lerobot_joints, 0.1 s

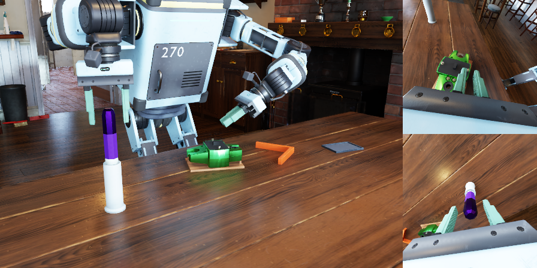R joints 103 51 -72 57 -100 97 -154, 586 -492 218, -1 1 -100, -36 -93 -1, 60. L joints 89 22 -89 83 121 -49 110, 454 -69 121, -26 -78 -57, -95 32 0, 16. Torso joints 447. Base. Camera 1346 -773 405, -79 54 -28, 57 82 0
{"right_j1.pos": 102.8, "right_j2.pos": 50.7, "right_j3.pos": -71.5, "right_j4.pos": 57.2, "right_j5.pos": -100.4, "right_j6.pos": 97.1, "right_j7.pos": -153.8, "right_grip.pos": 54, "left_j1.pos": 88.8, "left_j2.pos": 22.0, "left_j3.pos": -88.6, "left_j4.pos": 83.5, "left_j5.pos": 120.9, "left_j6.pos": -48.7, "left_j7.pos": 110.0, "left_grip.pos": 15, "t1.pos": 447.0, "forward.pos": 0.0, "left.pos": 0.0, "turn_left.pos": 0.0}

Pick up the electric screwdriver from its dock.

{"right_j1.pos": 100.2, "right_j2.pos": 50.7, "right_j3.pos": -71.7, "right_j4.pos": 57.2, "right_j5.pos": -100.6, "right_j6.pos": 94.1, "right_j7.pos": -153.6, "right_grip.pos": 54, "left_j1.pos": 88.8, "left_j2.pos": 22.0, "left_j3.pos": -88.6, "left_j4.pos": 83.4, "left_j5.pos": 121.0, "left_j6.pos": -48.7, "left_j7.pos": 110.0, "left_grip.pos": 15, "t1.pos": 447.0, "forward.pos": 0.0, "left.pos": -0.3, "turn_left.pos": 0.0}
